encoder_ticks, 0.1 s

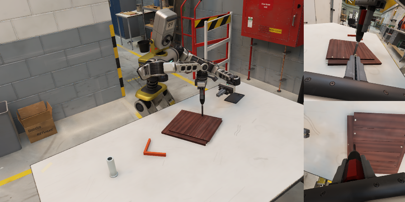R joints 120 34 -116 99 -67 79 39, 445 -145 180, 0 0 -100, 32 -95 0, 32. L joints 55 26 -57 64 -43 73 -88, 494 5 123, -23 -96 -14, -97 23 0, 2. Torso joints 320. Base. Camera 1095 -1467 982, -55 68 -49, 81 58 -11
3414,2438,732,3179,1291,2948,2486,32,2679,2338,1395,2781,1564,2882,1048,2,320,0,0,2048

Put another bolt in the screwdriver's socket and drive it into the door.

3419,2437,736,3175,1296,2956,2485,0,2679,2338,1395,2781,1564,2882,1047,0,321,0,0,2048
